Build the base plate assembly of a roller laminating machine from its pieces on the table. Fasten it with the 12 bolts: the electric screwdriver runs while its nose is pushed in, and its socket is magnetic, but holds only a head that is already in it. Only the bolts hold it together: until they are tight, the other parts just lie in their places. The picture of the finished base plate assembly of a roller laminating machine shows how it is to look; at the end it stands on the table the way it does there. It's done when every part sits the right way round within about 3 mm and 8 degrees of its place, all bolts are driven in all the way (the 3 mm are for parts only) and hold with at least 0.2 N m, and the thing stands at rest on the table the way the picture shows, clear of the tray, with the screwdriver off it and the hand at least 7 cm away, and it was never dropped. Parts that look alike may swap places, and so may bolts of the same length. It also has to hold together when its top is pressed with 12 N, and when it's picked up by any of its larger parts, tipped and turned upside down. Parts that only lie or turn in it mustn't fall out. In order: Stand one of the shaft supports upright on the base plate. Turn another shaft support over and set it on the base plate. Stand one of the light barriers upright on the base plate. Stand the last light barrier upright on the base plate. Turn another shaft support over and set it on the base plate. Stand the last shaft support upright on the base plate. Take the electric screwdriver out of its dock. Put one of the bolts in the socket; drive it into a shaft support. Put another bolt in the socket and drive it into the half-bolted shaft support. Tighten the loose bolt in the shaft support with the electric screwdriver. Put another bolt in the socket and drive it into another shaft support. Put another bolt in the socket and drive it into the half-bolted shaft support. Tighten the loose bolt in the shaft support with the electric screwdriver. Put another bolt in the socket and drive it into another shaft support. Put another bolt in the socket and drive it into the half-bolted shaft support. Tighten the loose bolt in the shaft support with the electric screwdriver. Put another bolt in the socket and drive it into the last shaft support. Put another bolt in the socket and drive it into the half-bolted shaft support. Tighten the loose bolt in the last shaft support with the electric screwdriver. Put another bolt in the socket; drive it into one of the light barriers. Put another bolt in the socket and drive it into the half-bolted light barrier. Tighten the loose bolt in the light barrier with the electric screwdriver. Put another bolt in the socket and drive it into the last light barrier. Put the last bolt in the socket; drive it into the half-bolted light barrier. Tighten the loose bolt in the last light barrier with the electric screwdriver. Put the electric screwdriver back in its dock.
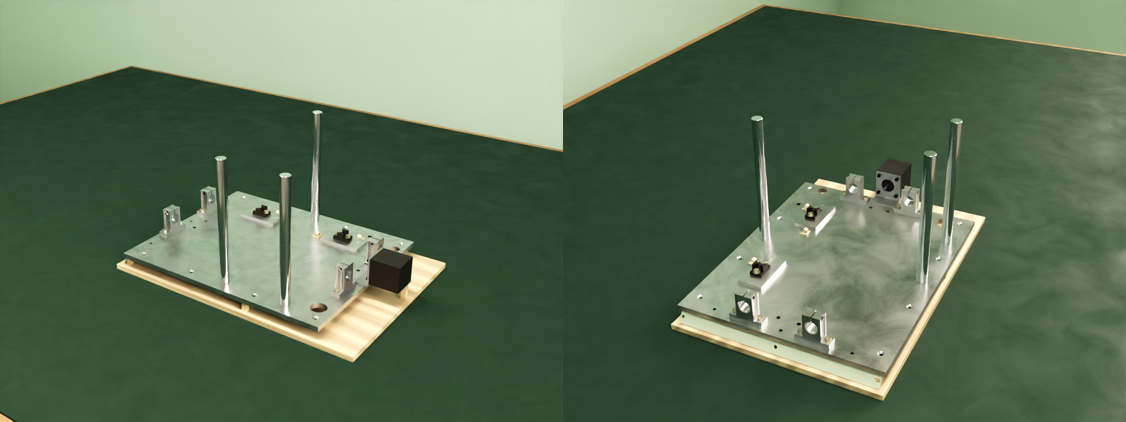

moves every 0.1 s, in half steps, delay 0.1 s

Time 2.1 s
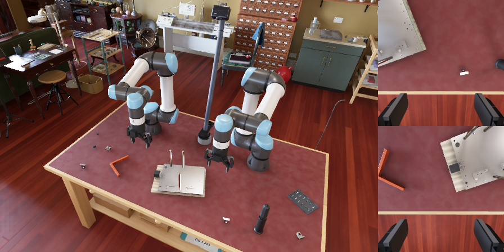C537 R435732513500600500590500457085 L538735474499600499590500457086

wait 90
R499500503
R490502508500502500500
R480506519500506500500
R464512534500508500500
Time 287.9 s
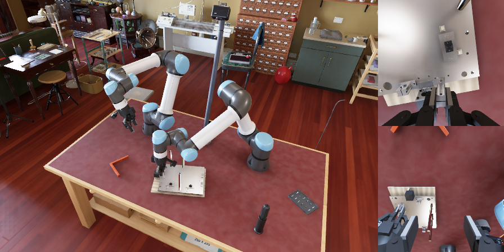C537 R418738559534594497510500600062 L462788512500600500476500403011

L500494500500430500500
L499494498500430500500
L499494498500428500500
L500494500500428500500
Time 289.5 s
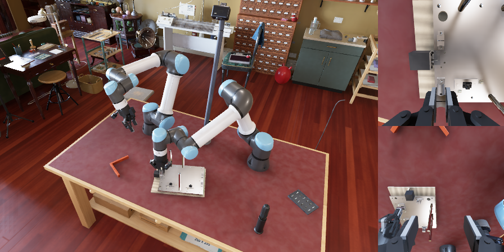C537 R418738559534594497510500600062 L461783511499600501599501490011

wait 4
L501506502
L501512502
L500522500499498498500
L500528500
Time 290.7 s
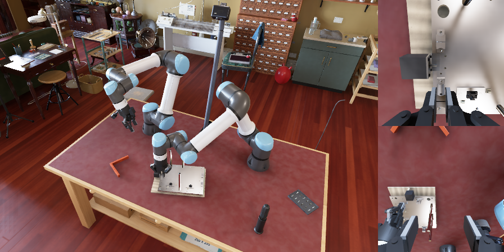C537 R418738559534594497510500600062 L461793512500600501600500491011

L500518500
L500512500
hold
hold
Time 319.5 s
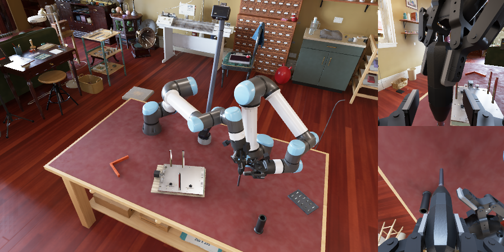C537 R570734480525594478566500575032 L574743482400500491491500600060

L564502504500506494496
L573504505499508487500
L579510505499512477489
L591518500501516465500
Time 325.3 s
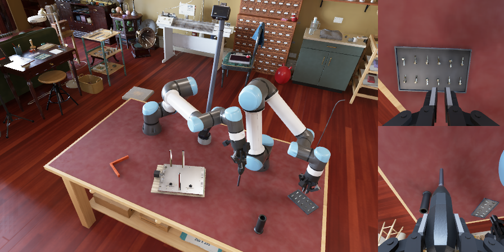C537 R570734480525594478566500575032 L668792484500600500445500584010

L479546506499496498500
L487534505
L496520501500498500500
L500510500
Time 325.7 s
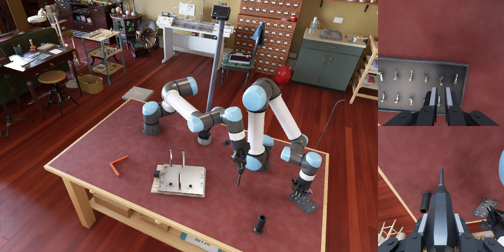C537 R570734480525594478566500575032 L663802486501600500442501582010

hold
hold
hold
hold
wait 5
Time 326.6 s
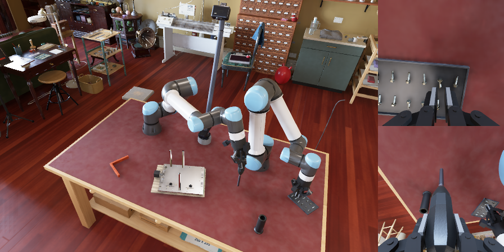C537 R570734480525594478566500575032 L663804486501600499442501581010

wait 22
L499502498
L499506498
L499510498500498500500
L500512500
L500510500
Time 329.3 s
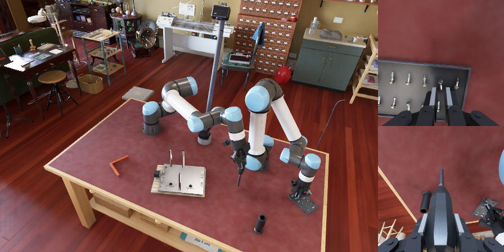C537 R570734480525594478566500575032 L663805486501600499441501581010

L500506500498500501503
hold
hold
L500500500500500500495
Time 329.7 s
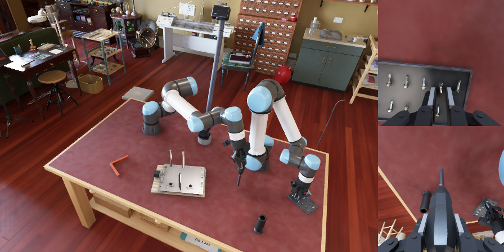C537 R570734480525594478566500575032 L663806486500600499441501581013

hold
hold
hold
hold
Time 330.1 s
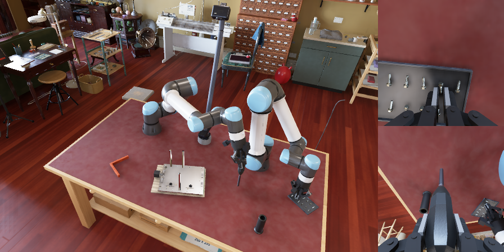C537 R570734480525594478566500575032 L663806486500600499441501581006

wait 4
L497500497
L494500496
L497502497
L499504498500500500494
hold
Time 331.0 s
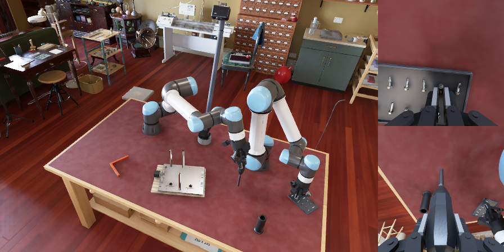C537 R570734480525594478566500575032 L662807485500600499441501581006

hold
hold
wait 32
R499498503 L498500501
R495496509500496500500 L498496501
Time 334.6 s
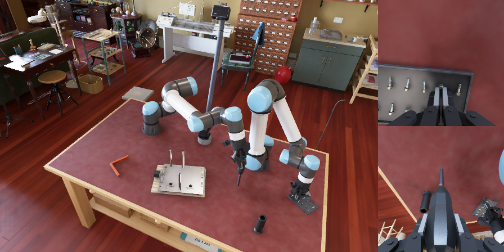C537 R570734480525594478566500575032 L662807485500600499441501581002

R490494519500488500500 L498490501501500502500
R485490528500482500500 L496482501501502502500
R481490538501476502500 L489476500501506504500
R476490548503472501500 L479474502503512507500
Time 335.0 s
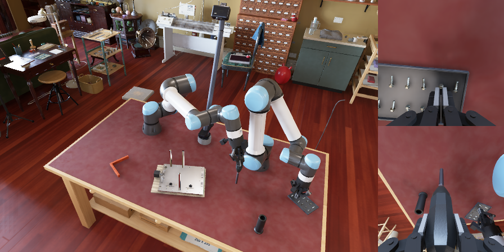C537 R568733485527594480558500582032 L661804485499600499442500582002

R472490554503468501500 L467476505506518510500
R470488555500466500500 L457480505508524514500
R471490557500466500500 L451484507507528517500
R472494554502466499500 L449484508507528519500
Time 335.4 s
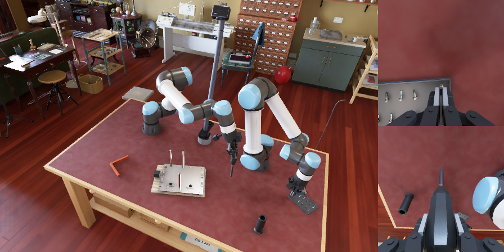C537 R562731497531594488536500593032 L653799486491600504456492589002

R475494549502470499500 L447486506508528520500
R479494543502474499500 L445486507508530520500
R485496532500480500500 L447486506507530519500
R489496522499486498500 L447488506507530519500
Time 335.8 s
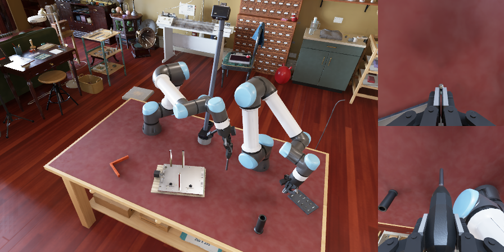C537 R557731507534594495515500599032 L642796488480597513478482596002

R494496511 L445488509510530520500
R497498503 L445488509511528522500
L447488506509528522500
R500498500500498500500 L447488506508528520500
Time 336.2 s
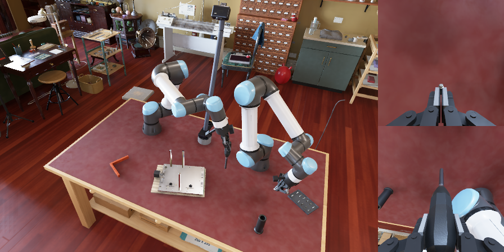C537 R555730509534594496511500599032 L629793490471592525503474597002

L447490508510528520500
L445490509511528522500
L445490507511528522500
L447490506511528522500
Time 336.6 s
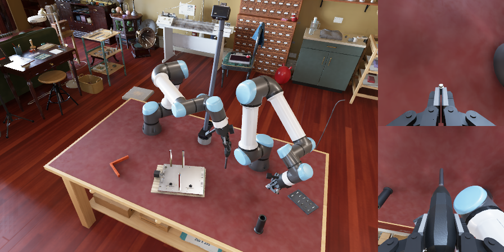C537 R556730509534594497510500600032 L617791491465585539528470591002

L447492508511526522500
L445492509511526522500
L447490506511526522500
L447490506512526523500
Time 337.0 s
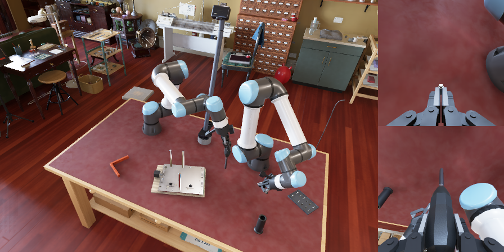C537 R556730509534594497510500600032 L605789493463576553551469580002

L447492508513526523500
L447494508513524523500
L447492506513524523500
L447492506515524522500
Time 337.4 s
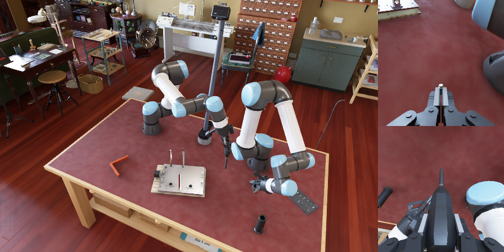C537 R556730509534594497510500600032 L593787495463564567571472565002

L447494506515524522500
L447494506517524521500
L449492508517522521500
L449494508517522521500
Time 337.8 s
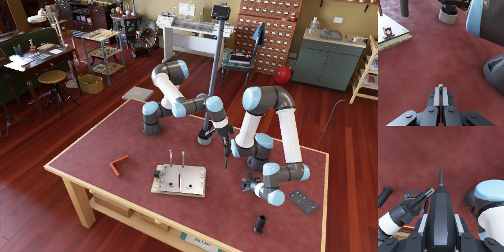C537 R556730509534594497510500600032 L582786497469550581586478547002

L447494506517522521500
L447494506519520520500
L448494506522520521500
L448494506522520521500
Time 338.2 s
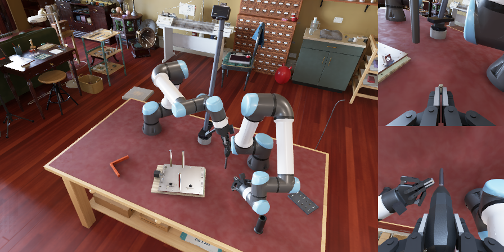C537 R556730509534594497510500600032 L570784498478535591595487528002

L449494508521518520500
L452494511520516518500
L463492515519514514500
L471490520515510509500
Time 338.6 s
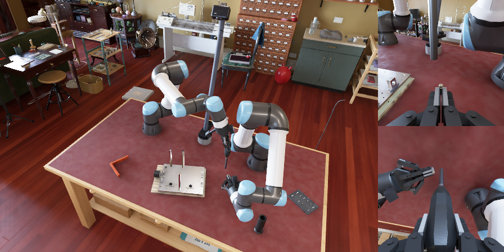C537 R555731509535594496510500600032 L559783501488518598599498513002

L481490523509506505500
L490490523
L496490521
R506490498509502511500 L498494516
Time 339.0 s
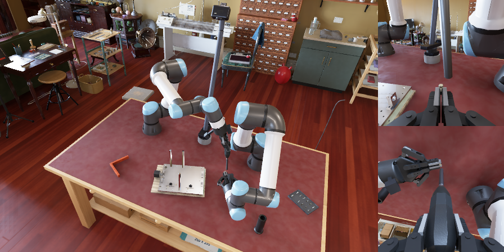C537 R555731510540591493509503600032 L556780505491512599600500509002

R506494498506502509500 L499498509
hold
hold
L500500500
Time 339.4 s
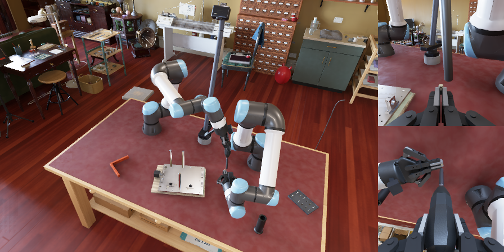C537 R555731509539592496509501600032 L555780507491512599600500509002

hold
hold
hold
hold
hold
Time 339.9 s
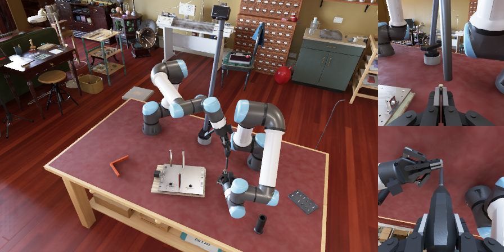C537 R555731509539592495509501600032 L555780507491512599600500509002

hold
hold
hold
hold
hold
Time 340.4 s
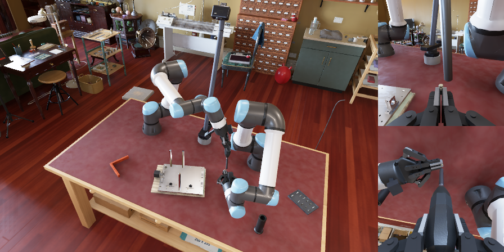C537 R555731509538592496509501600032 L555780507491512599600500509002

hold
hold
hold
hold
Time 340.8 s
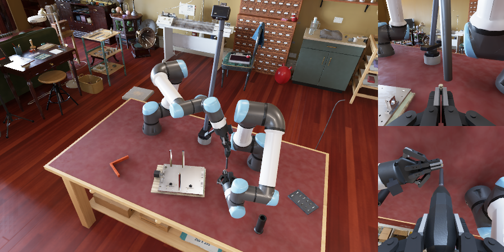C537 R555731509539592496509501600032 L555780507491512599600500509002

hold
hold
hold
hold
hold
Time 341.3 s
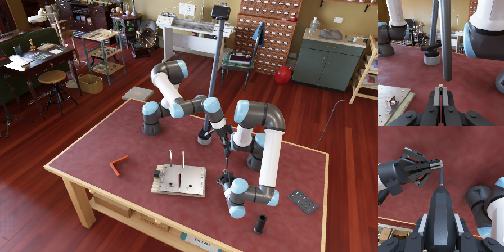C537 R555731509538592496510500600032 L555780507491512599600500509002

hold
hold
hold
hold
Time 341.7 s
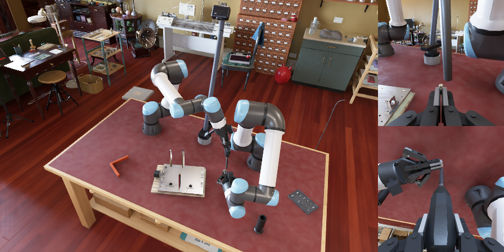C537 R555731509538592496510501600032 L555780507491512599600500509002

hold
hold
hold
hold
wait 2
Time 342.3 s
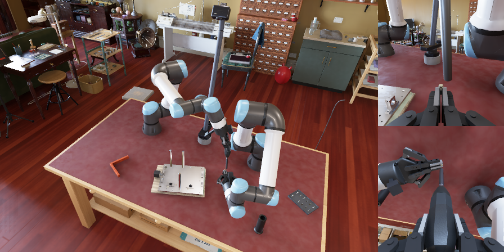C537 R555731509538592496510500600032 L555780507491512599600500509002

hold
hold
hold
hold
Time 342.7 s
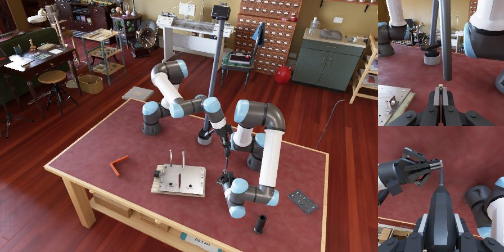C537 R555731509538592496510500600032 L555780507491512599600500509002

hold
hold
hold
hold
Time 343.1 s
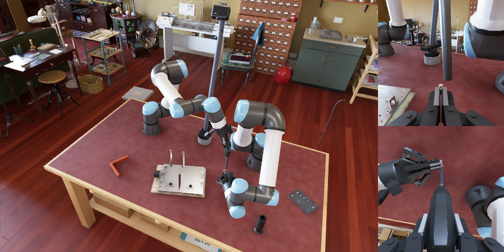C537 R555731509538592496510500600032 L555780507491512599600500509002

hold
hold
hold
hold
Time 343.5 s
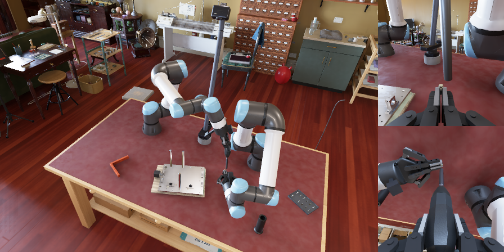C537 R555731509538592496510500600032 L555780507491512599600500509002

hold
hold
hold
hold
hold
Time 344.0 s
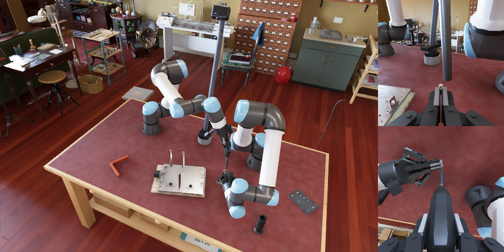C537 R555731509539592496510500600032 L555780507491512599600500509002

hold
hold
hold
hold
